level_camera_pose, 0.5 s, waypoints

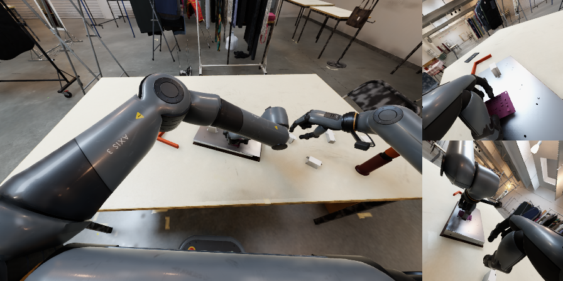R 344 408 380, -26 94 23, -70 -34 63, 15, tips 16 24 124, 26 69 125, 6 44 75, -13 40 66. L 108 498 408, -2 99 13, 98 4 -21, 22, tips 18 -19 108, 26 -71 109, 6 -44 70, -13 -40 62. Base. Camera 537, 0 77 64, 100 0 0
R586602345474594523430466563015t500500500i500500500m500500500r500500500 L527625352498599513598504479022t500500500i500500500m500500500r500500500 B500500500

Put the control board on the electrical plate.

R586602345475594523430466563016m500500499 L527626352499599513598504479020t500500499i500502499m500500501
